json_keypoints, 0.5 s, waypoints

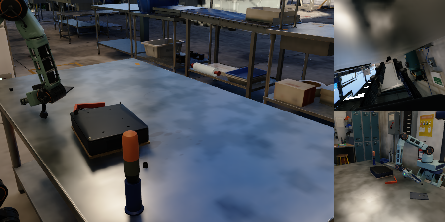R 373 160 33, -17 92 -35, -98 -19 0, 30. Base. Camera 83 -1298 532, 55 74 -38, 80 -59 -1
{"arm": {"points": [393.4, 49.7, 74.6, 397.1, 165.0, 33.2, 348.0, 155.7, 33.0]}, "base": [0.0, 0.0, 0.000]}

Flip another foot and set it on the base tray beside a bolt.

{"arm": {"points": [391.4, 59.9, 71.1, 394.9, 175.4, 30.3, 345.7, 166.1, 30.4]}}
